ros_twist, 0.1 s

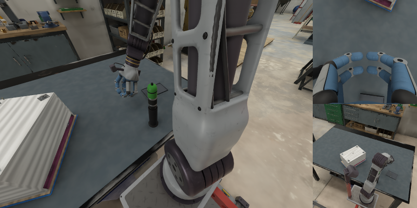R 717 2 94, 2 47 -88, 100 2 3, 6, tips 18 -11 131, 18 11 130, -18 11 130, -18 -11 131. Base. Camera 311 138 439, 53 -45 -72, -65 -76 0

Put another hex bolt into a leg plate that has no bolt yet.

twist: {linear: {x: 0.069, y: -0.200, z: -0.088}, angular: {x: -0.51, y: -0.14, z: -0.14}}
gripper: {position: 0.006}
thumb: {thumb_x: 0.000, thumb_y: 0.000, thumb_z: 0.000}
index: {index_x: 0.000, index_y: 0.000, index_z: 0.000}
middle: {middle_x: 0.000, middle_y: 0.000, middle_z: 0.000}
ring: {ring_x: 0.000, ring_y: 0.000, ring_z: 0.000}
cmd_vel: {linear: {x: 0.000, y: 0.000}, angular: {z: 0.00}}
